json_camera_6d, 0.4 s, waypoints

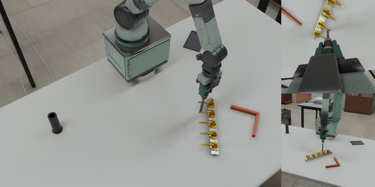R 280 -9 1403, 0 61 79, -82 45 -35, 32. Camera 1276, 0 -61 -79
{"arm": {"position": [0.280, -0.009, 1.403], "rotation": [0.572, 0.649, -0.502, -0.821, 0.454, -0.348], "gripper": 0.032}}

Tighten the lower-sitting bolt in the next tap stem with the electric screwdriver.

{"arm": {"position": [0.279, -0.038, 1.374], "rotation": [0.572, 0.648, -0.503, -0.820, 0.453, -0.348], "gripper": 0.022}}
